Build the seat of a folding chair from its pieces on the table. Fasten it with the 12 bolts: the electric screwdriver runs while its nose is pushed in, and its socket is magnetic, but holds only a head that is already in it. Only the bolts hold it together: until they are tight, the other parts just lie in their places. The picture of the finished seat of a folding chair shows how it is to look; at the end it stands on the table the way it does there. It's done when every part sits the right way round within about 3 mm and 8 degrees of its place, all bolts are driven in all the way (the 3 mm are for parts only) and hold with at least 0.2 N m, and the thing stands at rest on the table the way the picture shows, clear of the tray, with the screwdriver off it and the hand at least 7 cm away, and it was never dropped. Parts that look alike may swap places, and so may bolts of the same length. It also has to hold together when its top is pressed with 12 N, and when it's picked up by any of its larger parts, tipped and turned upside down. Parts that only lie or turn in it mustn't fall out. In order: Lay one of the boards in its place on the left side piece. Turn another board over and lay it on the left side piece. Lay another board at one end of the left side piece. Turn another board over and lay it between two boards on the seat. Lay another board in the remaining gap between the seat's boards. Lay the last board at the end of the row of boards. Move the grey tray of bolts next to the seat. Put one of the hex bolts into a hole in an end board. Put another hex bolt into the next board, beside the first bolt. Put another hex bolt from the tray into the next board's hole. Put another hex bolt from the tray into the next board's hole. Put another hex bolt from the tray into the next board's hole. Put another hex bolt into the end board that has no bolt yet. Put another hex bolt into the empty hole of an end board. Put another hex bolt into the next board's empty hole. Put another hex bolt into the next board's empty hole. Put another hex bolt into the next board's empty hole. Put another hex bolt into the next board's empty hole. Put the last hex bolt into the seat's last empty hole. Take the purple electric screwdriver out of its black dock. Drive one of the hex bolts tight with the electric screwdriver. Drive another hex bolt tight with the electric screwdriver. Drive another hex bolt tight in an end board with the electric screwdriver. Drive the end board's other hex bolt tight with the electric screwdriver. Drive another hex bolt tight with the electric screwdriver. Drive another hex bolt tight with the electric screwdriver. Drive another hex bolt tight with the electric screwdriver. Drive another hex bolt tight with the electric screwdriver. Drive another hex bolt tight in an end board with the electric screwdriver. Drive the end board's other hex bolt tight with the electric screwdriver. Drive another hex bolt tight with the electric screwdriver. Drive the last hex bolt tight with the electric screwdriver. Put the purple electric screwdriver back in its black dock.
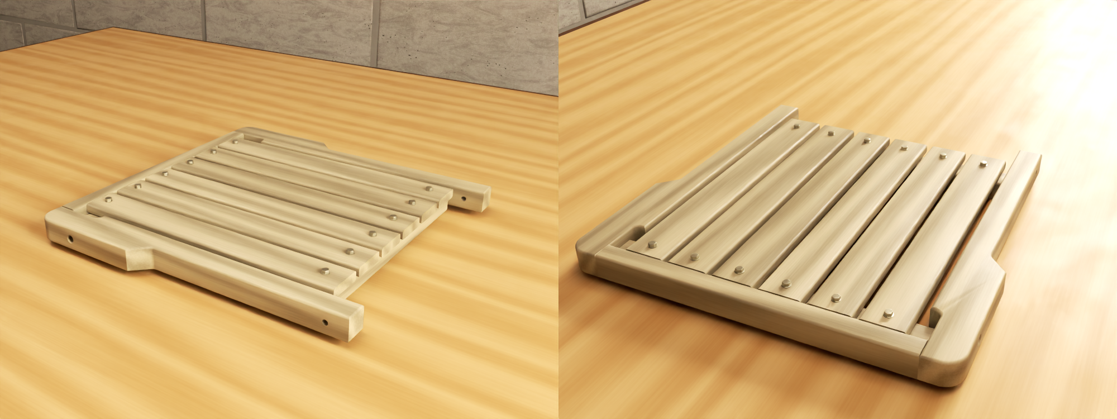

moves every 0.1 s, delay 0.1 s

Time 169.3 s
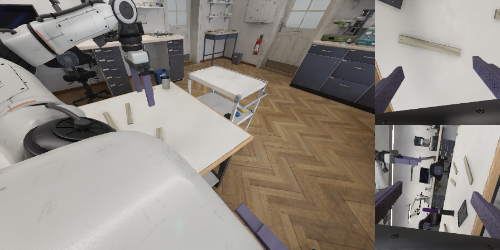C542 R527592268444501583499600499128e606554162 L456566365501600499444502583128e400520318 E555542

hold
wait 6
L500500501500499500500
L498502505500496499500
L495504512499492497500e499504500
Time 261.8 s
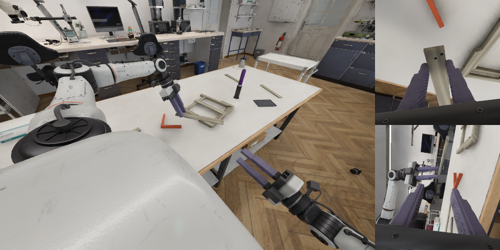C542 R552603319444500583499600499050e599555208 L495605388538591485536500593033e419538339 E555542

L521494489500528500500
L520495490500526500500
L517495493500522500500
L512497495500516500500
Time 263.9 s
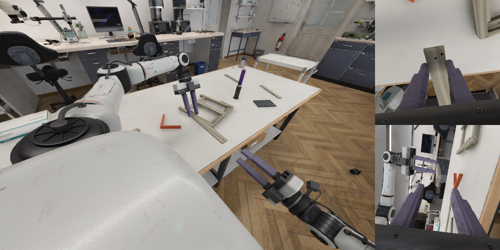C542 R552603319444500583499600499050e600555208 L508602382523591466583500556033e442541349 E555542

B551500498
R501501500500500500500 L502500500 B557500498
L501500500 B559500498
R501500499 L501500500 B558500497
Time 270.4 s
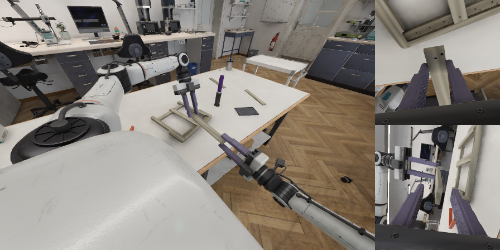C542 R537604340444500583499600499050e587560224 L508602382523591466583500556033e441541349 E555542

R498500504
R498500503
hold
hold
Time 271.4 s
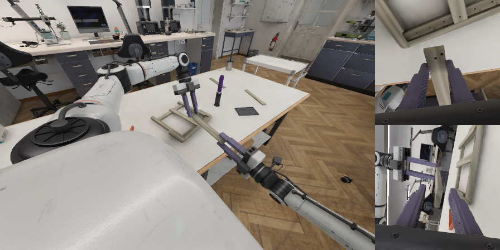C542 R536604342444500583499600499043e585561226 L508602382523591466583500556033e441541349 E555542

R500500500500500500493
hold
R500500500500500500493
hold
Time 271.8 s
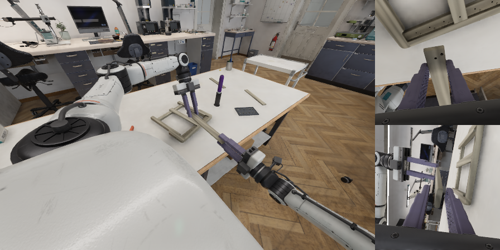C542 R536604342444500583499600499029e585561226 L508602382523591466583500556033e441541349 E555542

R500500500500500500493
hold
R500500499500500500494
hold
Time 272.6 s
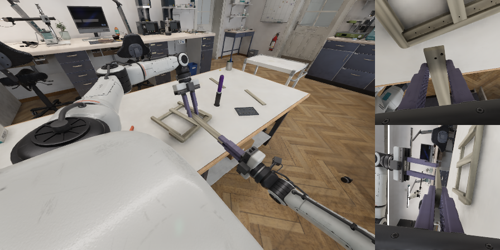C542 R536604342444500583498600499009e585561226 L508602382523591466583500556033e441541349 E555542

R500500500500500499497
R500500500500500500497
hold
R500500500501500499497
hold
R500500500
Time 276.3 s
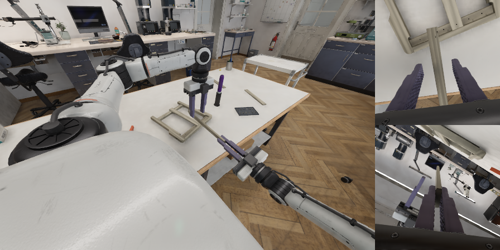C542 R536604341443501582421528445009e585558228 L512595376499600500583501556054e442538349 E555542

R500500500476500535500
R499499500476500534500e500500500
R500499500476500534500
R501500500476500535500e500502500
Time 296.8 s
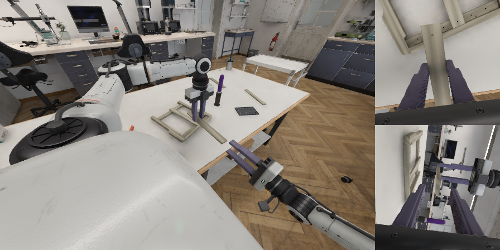C542 R545603328442500582501400501046e594556217 L513603375499600500583501555033e442540349 E555542

R526500462e518496466 L492503507500499500500
R526501462 L484506514500497500500
R524501465 L476510520500496500500
R520500470e509500471 L472513525500495500500
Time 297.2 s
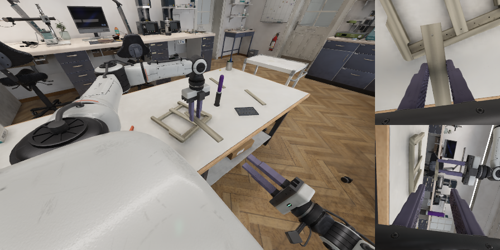C542 R557604311442501582501400501046e602554202 L508605379499600500582501557033e440540349 E555542

R516499478 L469513529500494500500
R512501485 L467514530501494500500
R507500491 L466514531501495500500
R505500494 L466514530500495500500
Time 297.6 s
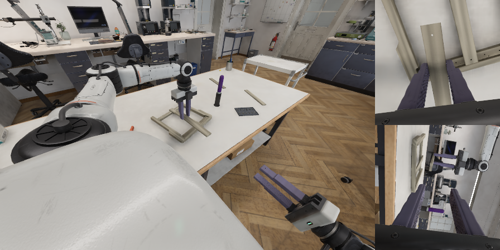C542 R564604302442500581501400501046e605554192 L494612392499600500577501564033e434541347 E555542

R503500496 L467513530500494500500
R503500497 L466514530501494500500
L469513527501495500500
L473511523501496501500
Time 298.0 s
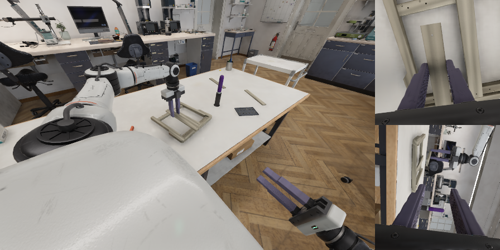C542 R565604301442500581501400501046e605553191 L479618405499600499571501570033e433542346 E555542

L481508518501497501500
L487506512501497500500
L491503508
L493502505500499500500
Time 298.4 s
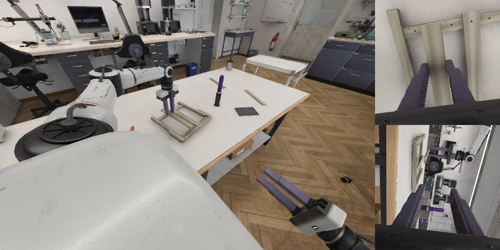C542 R565604301442500581501400501046e605553191 L471622412499600500567501574033e434543347 E555542

L496502503
L498502502
hold
hold
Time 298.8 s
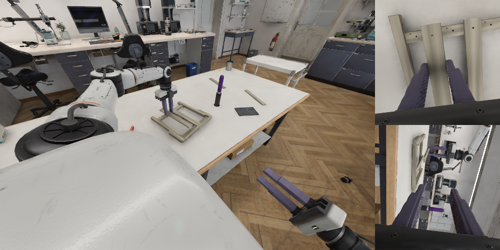C542 R565604301442500581501400501046e605553191 L469623413499600500567501574033e435544347 E555542

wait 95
L500501500
L501508501
L502515501
L502517500
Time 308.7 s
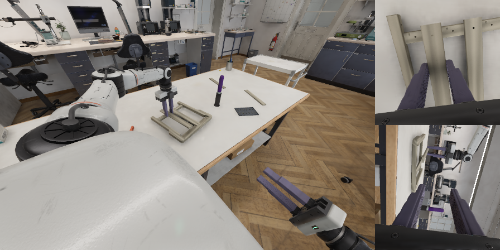C542 R565604301442500581501400501046e605553191 L470625413499600500567501574033e436544347 E555542

L500514500
L500509500
L501506500
L501504500
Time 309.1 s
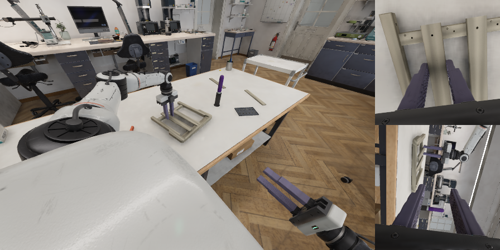C542 R565604301442500581501400501046e605553191 L470630413499600500567501574033e438546347 E555542

L500503500
hold
hold
hold
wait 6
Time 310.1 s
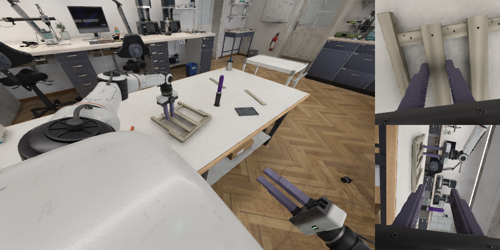C542 R565604301442500581501400501046e605553191 L470632413499600500567501574033e438547348 E555542

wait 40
L500500500500499500500
hold
L500500501
hold
L500500500
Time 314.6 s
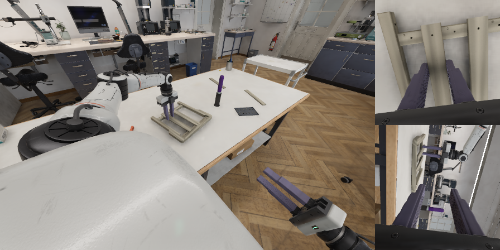C542 R565604301442500581501400501046e605553191 L470632413498600500566501575033e438547348 E555542

hold
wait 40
L500501500
L500502500
L500502500500500500514
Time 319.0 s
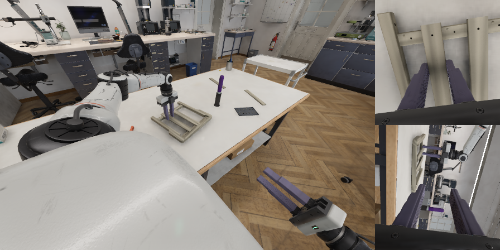C542 R565604301442500581501400501046e605553191 L470632413499600500566501575033e438547348 E555542

L500501500500500500509
L500501500
hold
hold
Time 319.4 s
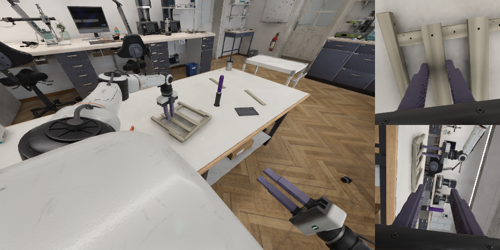C542 R565604301442500581501400501046e605553191 L470632414498600500566501575039e438547348 E555542

hold
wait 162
L500499500
L500489499
L501478498500501500514
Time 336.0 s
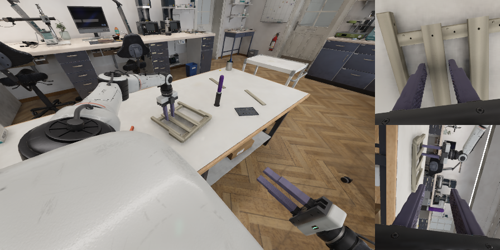C542 R565604301442500581501400501046e605553191 L470632413498600500566501575042e438547348 E555542

L508476489500511500500
L516481478500522500500
L521489472500527500500
L522496470500529500500
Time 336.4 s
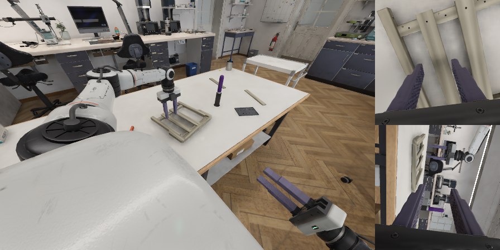C542 R565604301442500581501400501046e605553191 L476622405499600501584501554056e431543346 E555542

L523500469499531500500
L523501470499531500500
L522501471499529500500
L520500472499527500500
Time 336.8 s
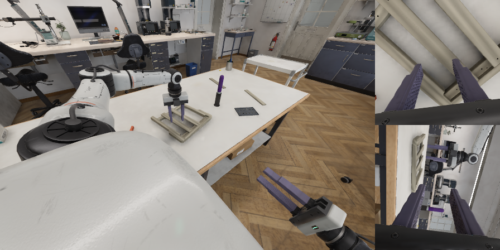C542 R565604301442500581501400501046e605553191 L485622393498600502599501515056e429542345 E555542

L516500478499521500500
L511500485499515500500
L508500490499510500500
L505500494499506500500
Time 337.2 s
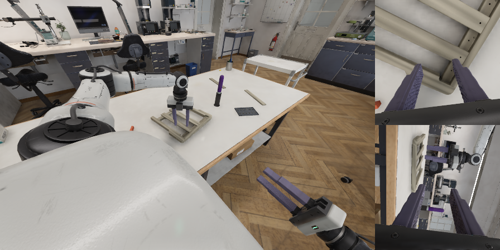C542 R565604301442500581501400501046e605553191 L491622385498600501599502485056e429542345 E555542

L503500496500504499500
L502501498500503499500
L500500499
hold
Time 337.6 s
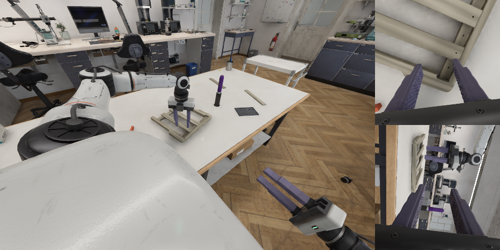C542 R565604301442500581501400501046e606553191 L493622383499600501598501480056e429543345 E555542

L500500500
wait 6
B498500500
B493500500
B485500500
B477500501
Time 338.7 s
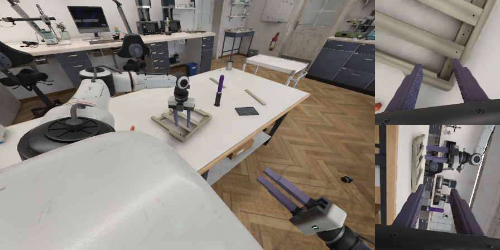C542 R565604301442500581501400501046e605553190 L493623383499600501598501480056e429543344 E555542

L498499500 B469500501
R499500500 B461500501
B454500501
B448500501
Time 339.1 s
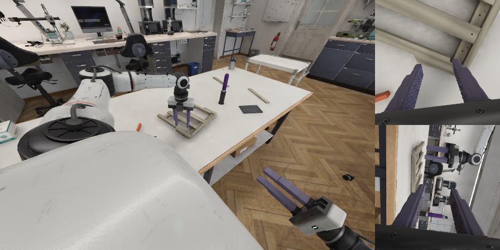C542 R565604301442500581501400501046e605553191 L492622383499600501598501480056e429542344 E555542

R499499500 B444500501
B440500502
L499500499 B436500502
B433500502
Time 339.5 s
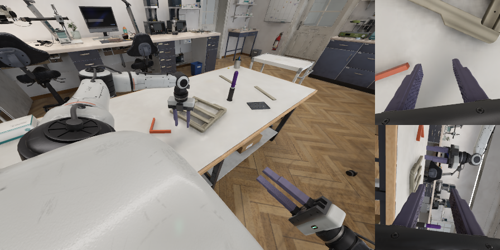C542 R565604301442500581501400501046e605553191 L492622383499600501598501480056e429542344 E555542

B431500501
B431500501
B432500502
B433499502
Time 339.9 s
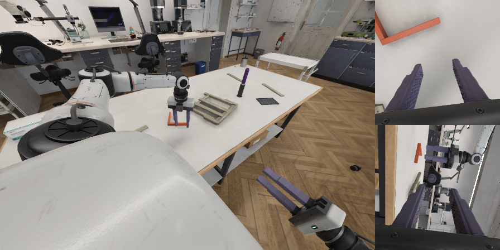C542 R565604301442500581501400501046e605553191 L492622383499600501598501480056e429542344 E555542

B436500502
B439500501
B444500501
B449500501
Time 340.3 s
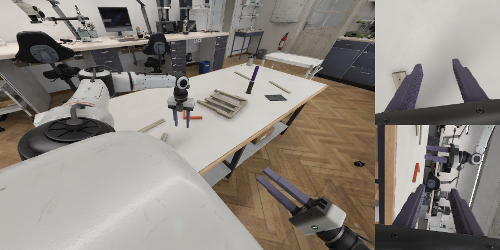C542 R565604301442500581501400501046e606553191 L492622383499600501598501480056e429542344 E555542

B455500501
B461500501
L501500501 B469500501
B476500501
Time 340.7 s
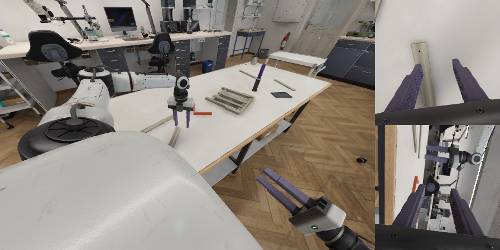C542 R565604301442500581501400501046e606553191 L492622383499600501598501480056e429542344 E555542

R501501500 B484500501
L501501500 B493500500
L502501500
hold
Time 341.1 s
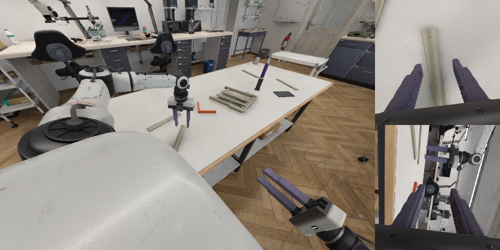C542 R565604301442500581501400501046e606553191 L493622383500600501598501480056e429543345 E555542

R501500500
hold
hold
hold
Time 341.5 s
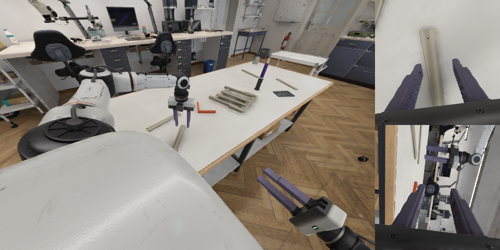C542 R565604301442500581501400501046e605553191 L493622383499600501598501480056e429543345 E555542

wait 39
L500500500500500500496
L498506499
L495514497
L493521496500500500506
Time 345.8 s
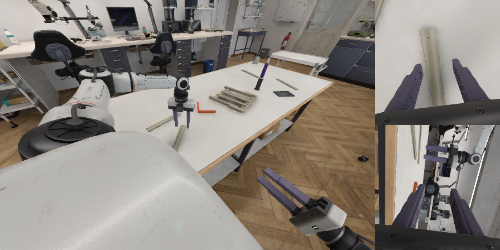C542 R565604301442500581501400501046e605553191 L492624383499600501598501480056e429543345 E555542

L493523496
L494521497
L496516499
L498511500500501500500
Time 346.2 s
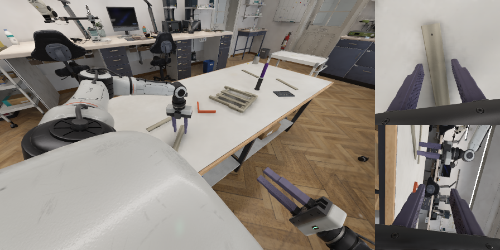C542 R565604301442500581501400501046e605553191 L489634381499600501598501480052e428544344 E555542

L500508500
L500506500
L500504500
hold
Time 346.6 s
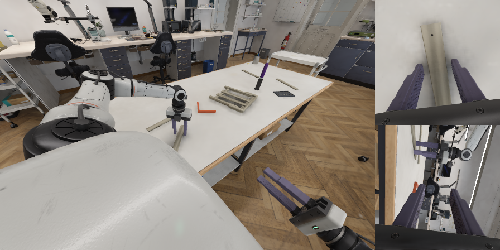C542 R565604301442500581501400501046e605553191 L489637381499600501598501479052e429544344 E555542

hold
L500500500
hold
hold
hold
hold
L500500500500500500494
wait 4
L500500500500500500494
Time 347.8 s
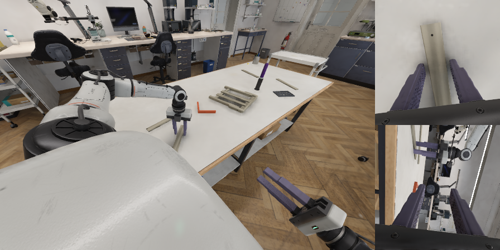C542 R565604301442500581501400501046e605553191 L489637381499600501598501479046e429545344 E555542

hold
L500500500500500500494
hold
L500500500500500500494
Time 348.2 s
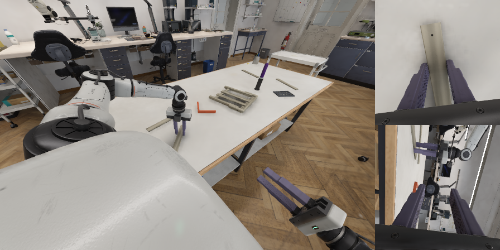C542 R565604301442500581501400501046e605553191 L489637381499600501598501479034e429545344 E555542

hold
L500500500500500500494
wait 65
L500497500
L500486500
L497476504500497500500
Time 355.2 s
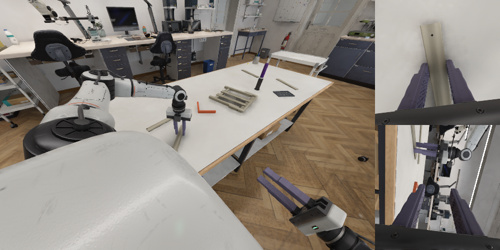C542 R565604301442500581501400501046e605553191 L489637381499600501598501479033e429544344 E555542

L488474514500488500500
L479477525500479500500
L473485534500473500500
L470492537500470500500
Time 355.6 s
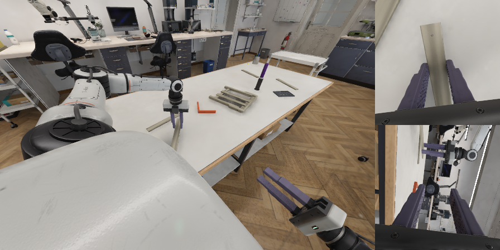C542 R565604301442500581501400501046e605553191 L484626387499600501600501496033e426542343 E555542

L470496538500469501500
L471497538500470501500
L472497536501471501500
L474496533501473501500
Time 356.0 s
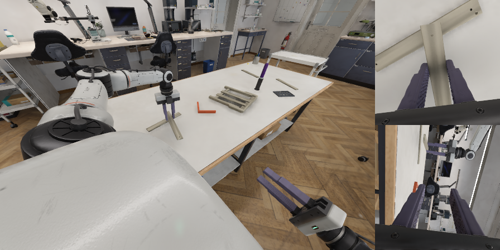C542 R565604301442500581501400501046e605553191 L471624404499600499591501542033e428543344 E555542

L480497525501480501500
L487498517501486500500
L491499511501491500500
L494500507501494501500
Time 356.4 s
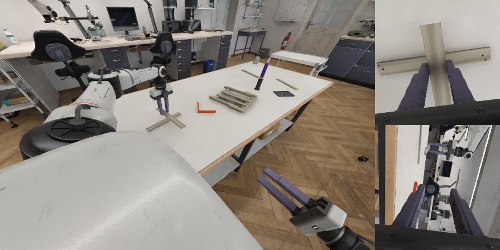C542 R565604301442500581501400501046e605553191 L462623415499600499573501569033e434545346 E555542

L496500505500497501500
L498500503500498500500
hold
L500499501
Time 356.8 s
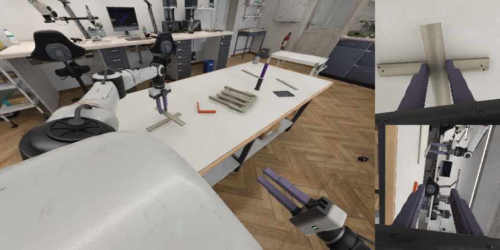C542 R565604301442500581501400501046e605553191 L460623418498600500568501573033e436546347 E555542

hold
hold
hold
hold
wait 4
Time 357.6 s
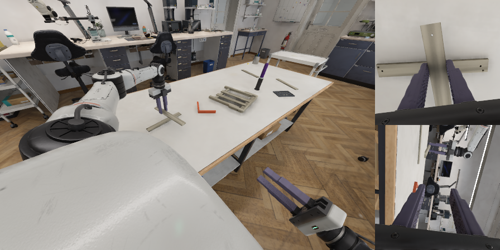C542 R565604301442500581501400501046e605553191 L460622418498600500568501574033e436546347 E555542

B503500500
B509500500
B517500500
L501501500 B523500499
B529500499
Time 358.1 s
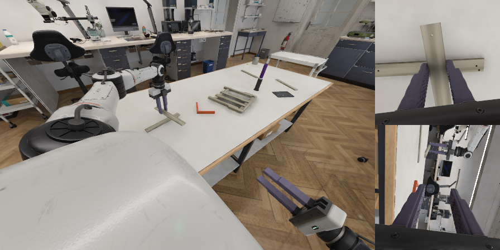C542 R565604301442500581501400501046e606553191 L460622418499600500568501574033e436546347 E555542

L501500500 B535500499
L500500500 B541500500
L501500500 B546500499
R501500500 L501500500 B551500499
